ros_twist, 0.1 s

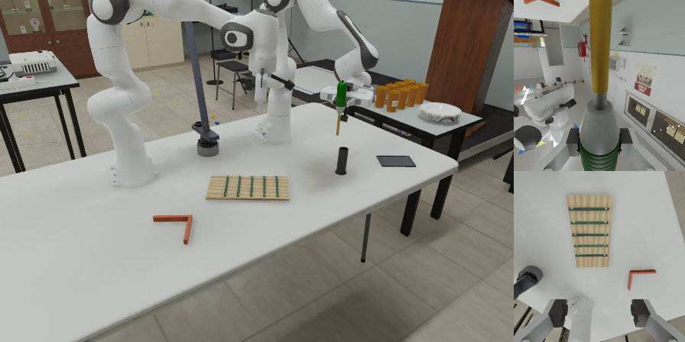R 430 -1 366, -3 -5 -100, 82 -57 0, 64. L 470 339 313, 44 -90 -6, 90 44 -1, 36. Camera 1429 -676 786, -73 48 -49, 55 83 0

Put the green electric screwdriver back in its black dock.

right_twist: {linear: {x: 0.000, y: 0.000, z: 0.000}, angular: {x: 0.00, y: 0.00, z: 0.00}}
right_gripper: {position: 0.064}
left_twist: {linear: {x: 0.015, y: 0.118, z: -0.090}, angular: {x: -0.08, y: -0.02, z: 0.14}}
left_gripper: {position: 0.026}
